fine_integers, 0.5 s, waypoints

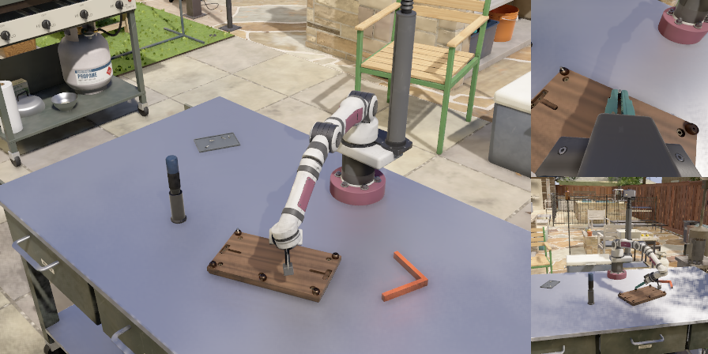R 384 67 53, -53 -55 -64, -70 71 -4, 6. Camera 1370 1070 1114, -58 -63 -52, -72 69 -3
38377,6719,5341,8558,-21461,4484,598

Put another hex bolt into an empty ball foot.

38448,6775,5193,8563,-21466,4480,0
